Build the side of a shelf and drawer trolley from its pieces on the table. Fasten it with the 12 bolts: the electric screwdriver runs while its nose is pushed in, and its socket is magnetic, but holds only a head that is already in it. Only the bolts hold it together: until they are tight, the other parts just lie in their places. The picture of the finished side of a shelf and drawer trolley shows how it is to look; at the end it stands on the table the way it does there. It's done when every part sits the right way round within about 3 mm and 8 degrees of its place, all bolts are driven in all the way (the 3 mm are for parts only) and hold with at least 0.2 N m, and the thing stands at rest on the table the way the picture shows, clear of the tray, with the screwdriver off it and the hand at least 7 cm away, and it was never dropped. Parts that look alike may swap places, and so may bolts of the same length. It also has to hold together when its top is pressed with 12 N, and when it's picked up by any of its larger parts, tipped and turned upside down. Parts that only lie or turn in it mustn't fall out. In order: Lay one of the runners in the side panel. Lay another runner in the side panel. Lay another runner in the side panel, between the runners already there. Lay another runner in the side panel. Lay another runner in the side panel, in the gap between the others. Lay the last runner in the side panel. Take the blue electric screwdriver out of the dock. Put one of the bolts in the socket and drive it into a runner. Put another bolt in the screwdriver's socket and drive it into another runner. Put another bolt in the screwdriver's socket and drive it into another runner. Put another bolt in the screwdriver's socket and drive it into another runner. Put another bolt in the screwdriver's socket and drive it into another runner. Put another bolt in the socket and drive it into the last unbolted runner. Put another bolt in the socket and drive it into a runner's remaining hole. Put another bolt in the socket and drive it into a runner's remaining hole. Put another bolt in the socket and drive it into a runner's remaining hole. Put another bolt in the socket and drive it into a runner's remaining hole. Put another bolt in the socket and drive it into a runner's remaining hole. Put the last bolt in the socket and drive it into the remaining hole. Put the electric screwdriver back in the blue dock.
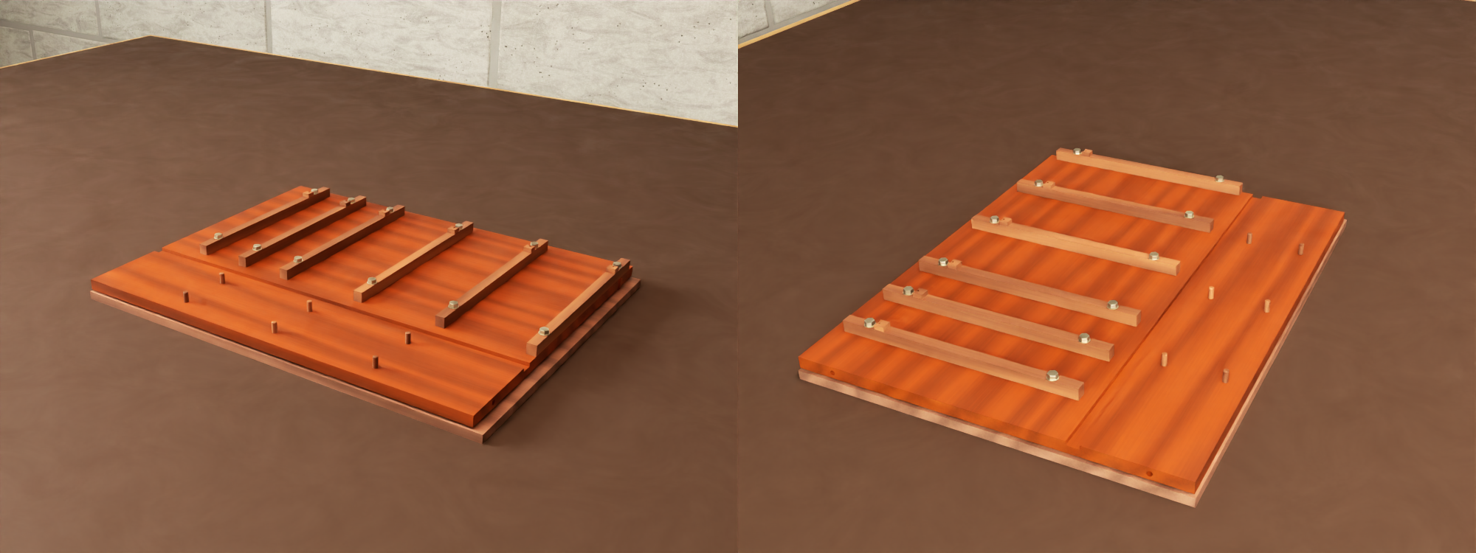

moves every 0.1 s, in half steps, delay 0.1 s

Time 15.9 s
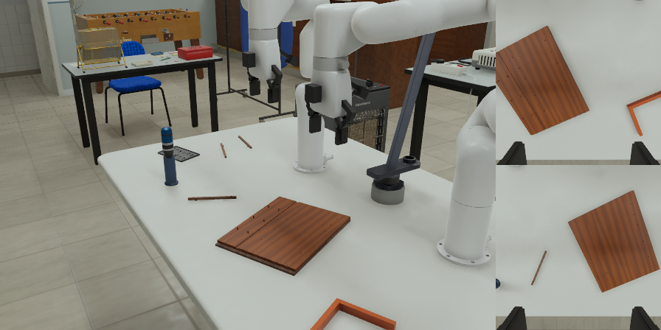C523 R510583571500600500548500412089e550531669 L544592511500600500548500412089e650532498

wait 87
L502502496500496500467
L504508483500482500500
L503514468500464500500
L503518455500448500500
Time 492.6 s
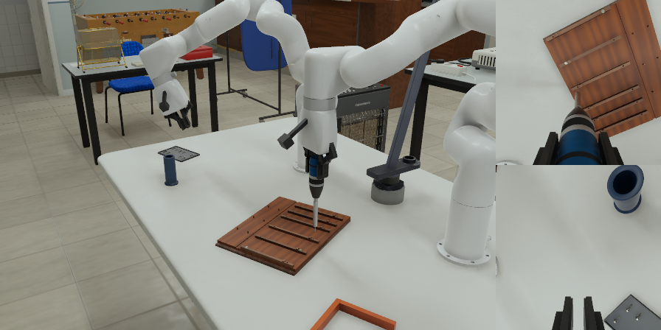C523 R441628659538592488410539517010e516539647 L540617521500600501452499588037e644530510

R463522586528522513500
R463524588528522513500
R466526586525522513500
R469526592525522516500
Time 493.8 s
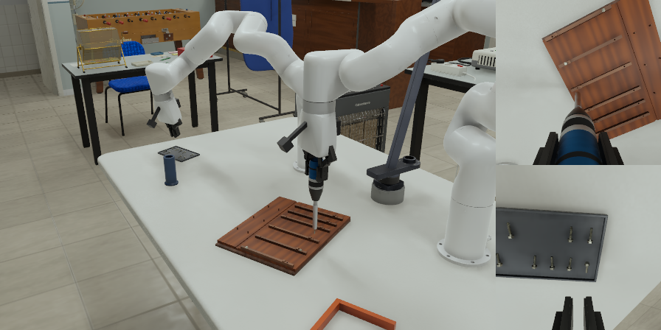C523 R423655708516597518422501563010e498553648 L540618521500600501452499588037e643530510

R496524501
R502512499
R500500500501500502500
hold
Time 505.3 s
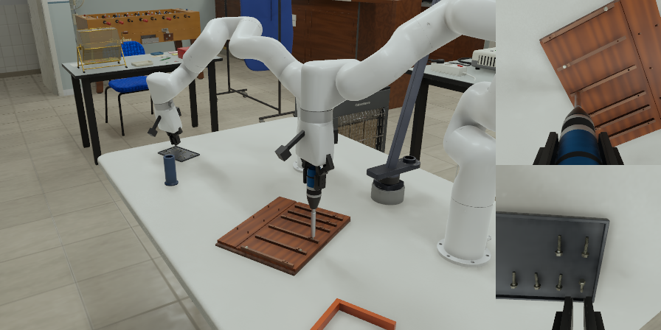C523 R423662710516597519422500563010e496556649 L538623521500600500452500588037e640530510

L500502500
hold
L500502500
L500504500
L500498500
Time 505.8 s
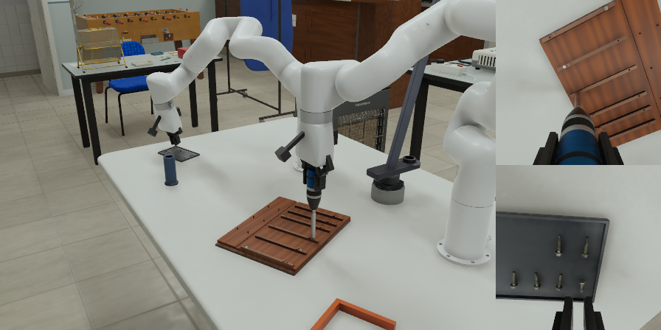C523 R423662710516597519422500563010e496556649 L538624521501600500452501588037e639529510

hold
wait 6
L500500500
L503502500
L504504499
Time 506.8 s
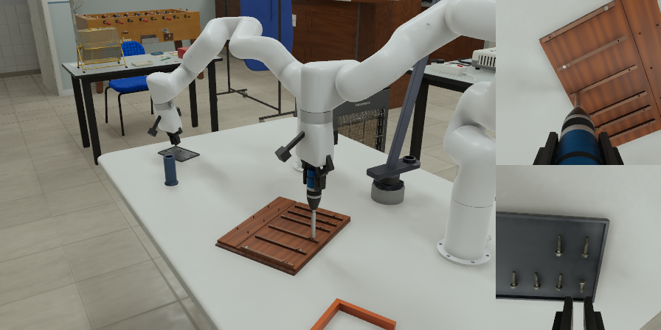C523 R423662710516597519422500563010e496556649 L538624521500600500452500588037e640530510

L504506499
L504508499
L504512499
L506512500
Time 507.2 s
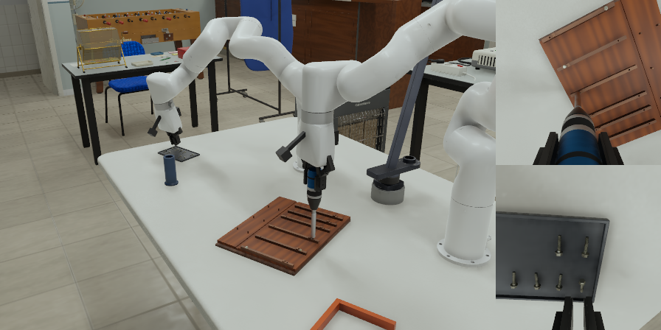C523 R423662710516597519422500563010e496556649 L539624521499600500452500588037e641530510

L504512499
hold
hold
hold
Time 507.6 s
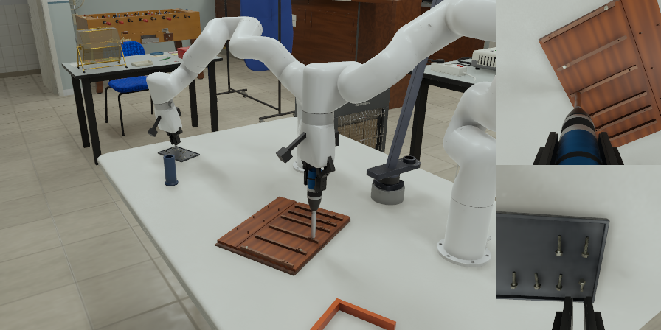C523 R423662710516597519422500563010e496556649 L539624521499600500452500588037e641530510

hold
hold
hold
hold
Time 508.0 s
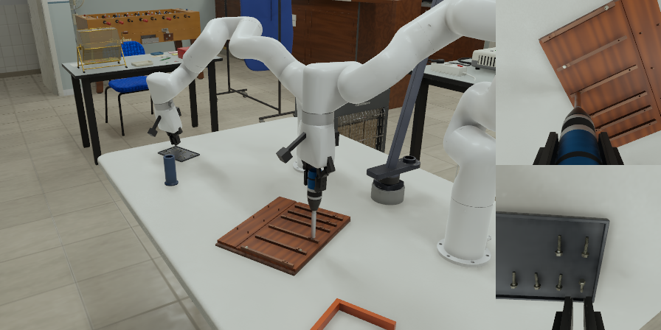C523 R423662710516597519422500563010e496556649 L539624521499600500452500588037e641530510

L506512500
hold
hold
hold
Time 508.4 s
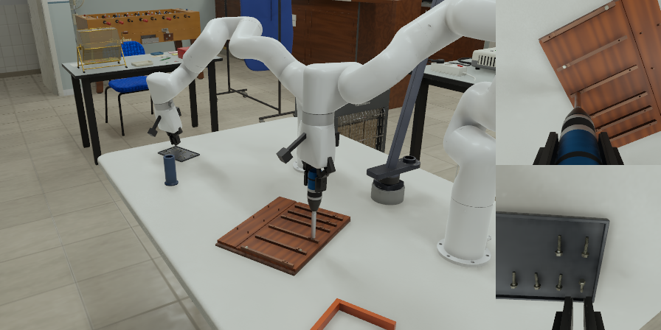C523 R423662710516597519422500563010e496556649 L539625521499600500452500588037e641530510

hold
hold
hold
Le494500511
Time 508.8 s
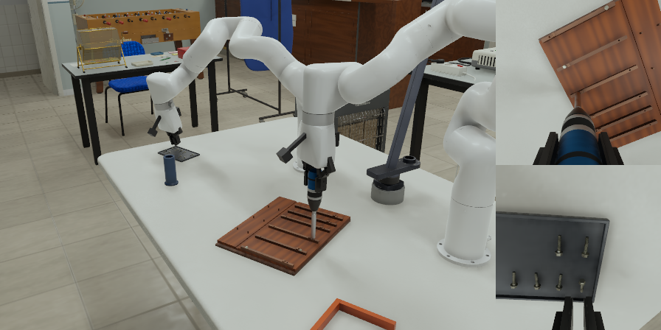C523 R423662710516597519422500563010e496556649 L539625521499600500452500588037e641530510

hold
hold
L503510500
hold
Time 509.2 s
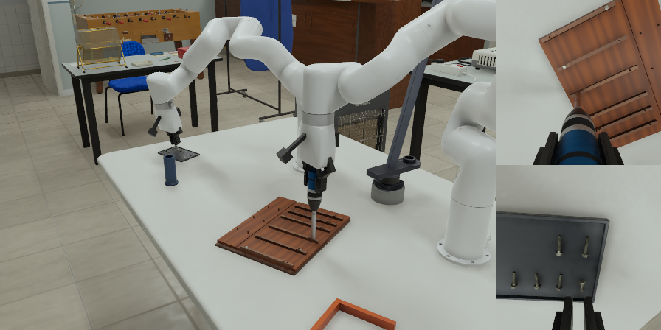C523 R423662710516597519422500563010e496556649 L539625521499600500452500588037e641530511

L504512499
hold
hold
hold
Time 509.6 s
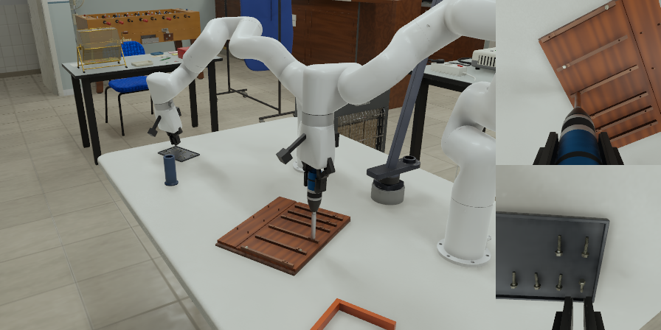C523 R423662710516597519422500563010e496556649 L539625521499600500452500588037e640530511

L504512499
hold
hold
hold
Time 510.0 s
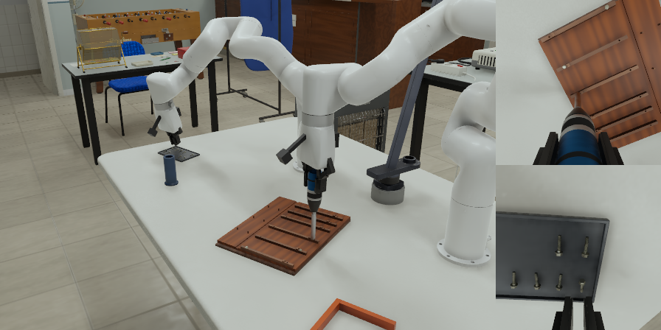C523 R423662710516597519422500563010e496556649 L539625521499600500452500588037e640530511

L506512500
hold
hold
hold
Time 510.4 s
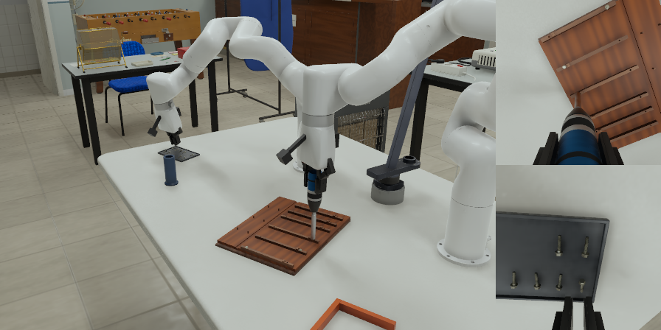C523 R423662710516597519422500563010e496556649 L539626521499600500452500588037e640530511

L503512500
hold
hold
hold
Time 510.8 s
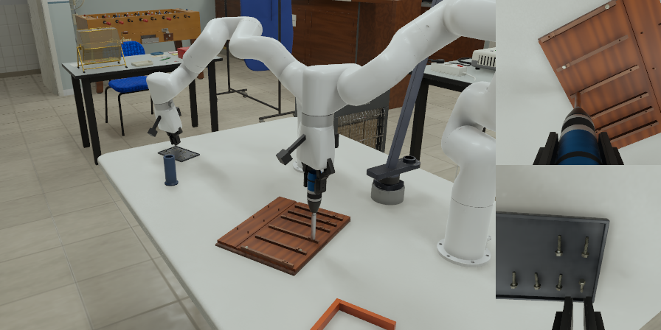C523 R423662710516597519422500563010e496556649 L539626521499600500452500588037e640530511

hold
L504512499
hold
hold
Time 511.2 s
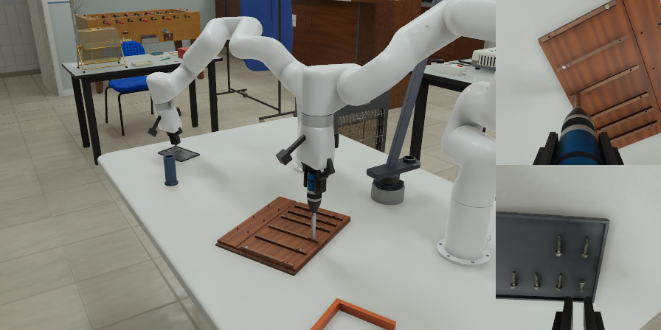C523 R423662710516597519422500563010e496556649 L539626521499600500452500588037e640530511

hold
hold
L506512500
hold
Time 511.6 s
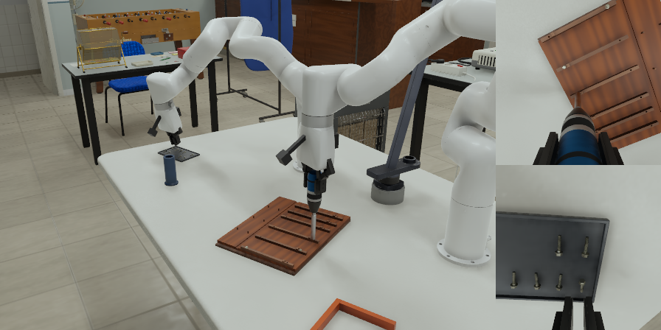C523 R423662710516597519422500563010e496556649 L539626521499600500452500588037e640530511

hold
hold
hold
hold
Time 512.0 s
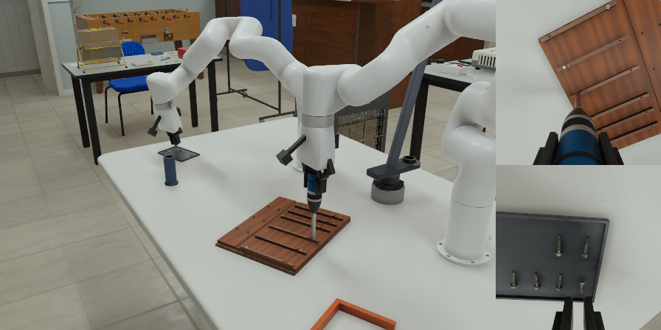C523 R423662710516597519422500563010e496556649 L539626521499600500452500588037e640530511

hold
hold
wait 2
Le495500510
hold
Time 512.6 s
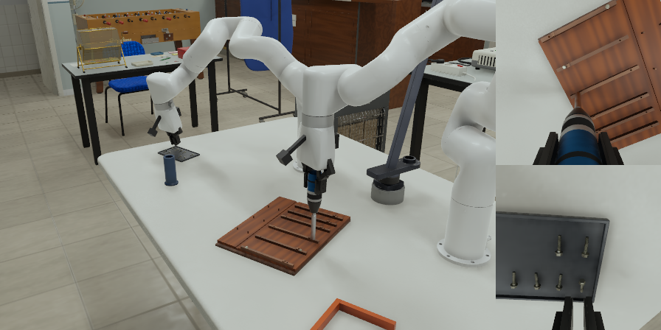C523 R423662710516597519422500563010e496556649 L539626521499600500452500588037e640530511

hold
hold
hold
hold
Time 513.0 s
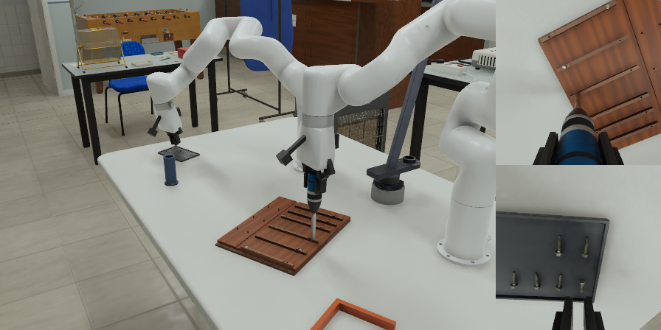C523 R423662710516597519422500563010e496556649 L539626521499600500452500588037e640530513

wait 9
R500502500
R500506503
R501512504
R503512503
R500510500
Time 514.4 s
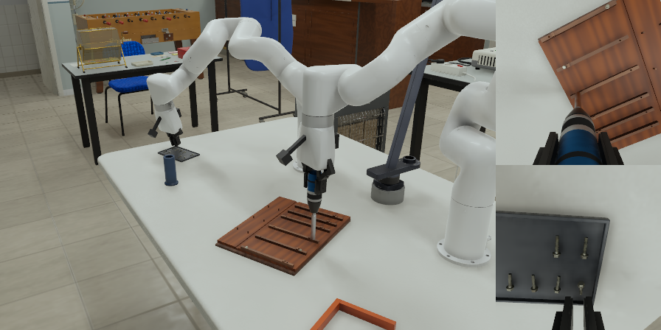C523 R423663710516597519422500563010e495557649 L539626521499600500452500588037e640530513

R500508500
R500508500
R500506500
R500506500
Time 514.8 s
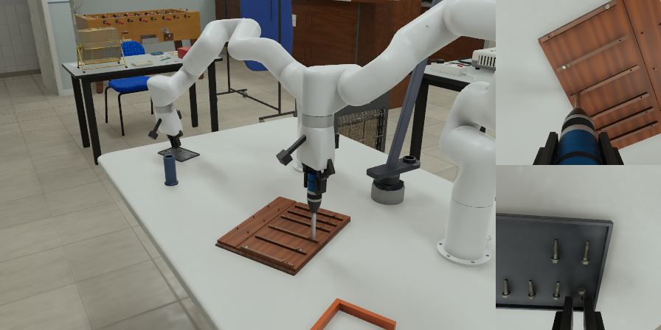C523 R423665710516597519422500563010e495557649 L539626521499600500452500588037e640530513

hold
R500504500
R498504501
R500506500
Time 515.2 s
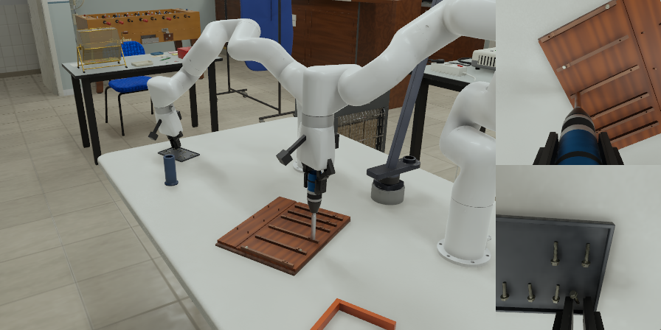C523 R423666710516597519422500563009e495558649 L539626521499600500452500588037e640530513

R500498500 L500498500500500500500
hold
hold
hold
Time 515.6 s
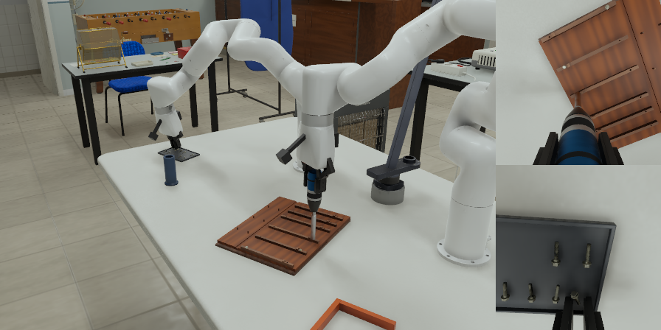C523 R423666710516597519422500563010e495558649 L539625521499600500452500588037e640530513

hold
hold
hold
hold
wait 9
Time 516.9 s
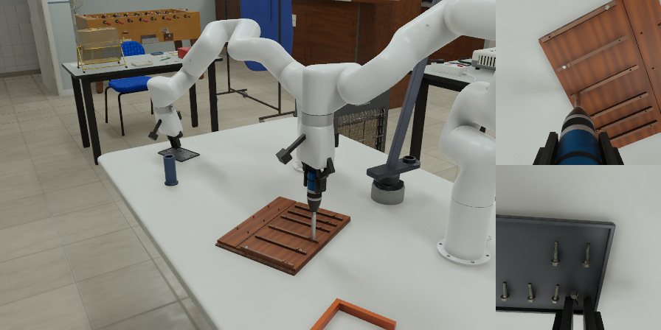C523 R423666710516597519422500563010e495558649 L539625521499600500452500588037e640530513

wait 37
R500496500
R500478500500502500500
R500464497500508503500
R496468493501530510500
R498486489501552513500
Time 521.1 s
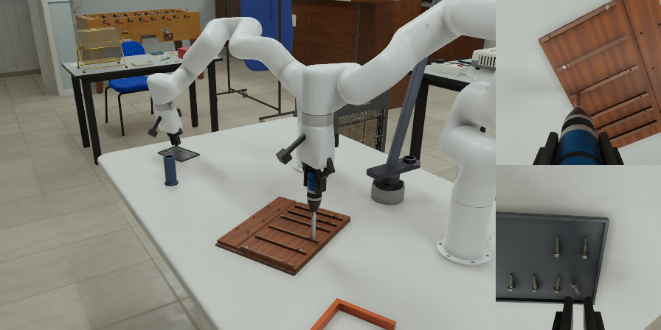C523 R423661710515597519424499565010e496556649 L539625521499600500452500588037e640530513

R495494488500568516500
R492494491500578518500
R494500490500580518500
R492502485499580517500
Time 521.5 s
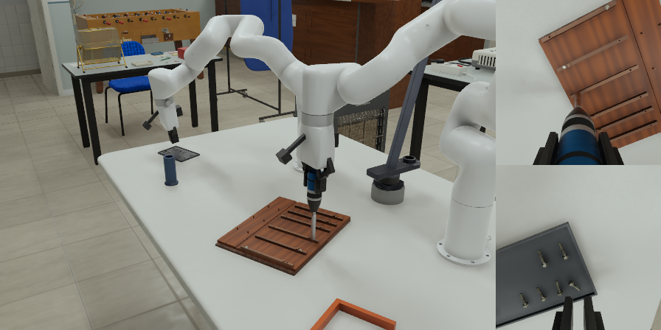C523 R421659708510599512469492595010e497555647 L539625521499600500452500588037e640530513

R492500485498582515500e498506483
R494498487496580514500
R492498485493580514500
R494496487492580512500
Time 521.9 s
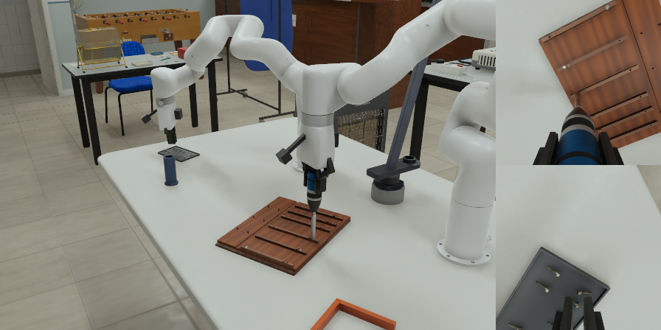C523 R420659705505600506522492597010e497556644 L539625521499600500452500588037e640530513

R494498487491580511500
R493500483491580508500
R494498487490580506500e498506486
R494498487487582506500
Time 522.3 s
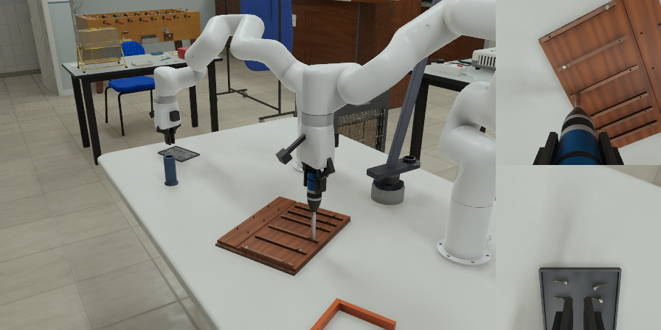C523 R419658702499600499573501568010e497556643 L539625521499600500452500588037e640530513

R494498487487580506500
R495498488487580503500
R492496485486578502500
R493498483482580500500
